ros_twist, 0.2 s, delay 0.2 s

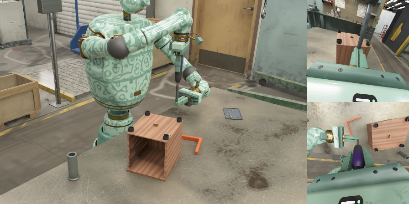R 481 -95 386, 0 0 -100, 34 -94 0, 31. L 479 -86 214, 0 -100 -4, -100 0 1, 2. Base. Camera 1248 -1213 809, -58 71 -40, 77 64 3

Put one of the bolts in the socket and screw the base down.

right_twist: {linear: {x: 0.000, y: 0.000, z: 0.000}, angular: {x: 0.00, y: 0.00, z: 0.00}}
right_gripper: {position: 0.021}
left_twist: {linear: {x: -0.002, y: 0.001, z: 0.000}, angular: {x: 0.01, y: -0.02, z: 0.00}}
left_gripper: {position: 0.017}
cmd_vel: {linear: {x: 0.000, y: 0.000}, angular: {z: 0.00}}
